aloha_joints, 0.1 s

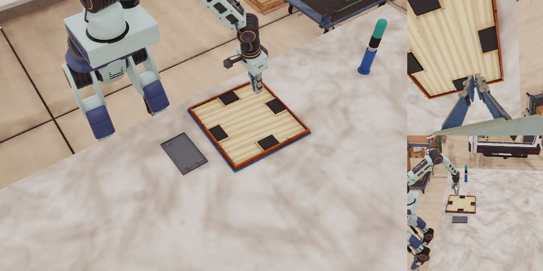R joints -12 46 31 102 -25 30 -32, 442 349 81, 2 22 -98, -100 7 0, 6. Torso joints 355. Base. Camera 1208 -375 1099, -53 34 -78, 56 83 -1
[-0.202, 0.806, 0.549, 1.785, -0.428, 0.525, -0.567, 0.04, 0.355, 0.000, 0.000, 0.000]

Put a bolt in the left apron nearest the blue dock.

[-0.121, 0.890, 0.641, 1.789, -0.403, 0.369, -0.644, 0.00, 0.355, 0.000, 0.000, 0.000]
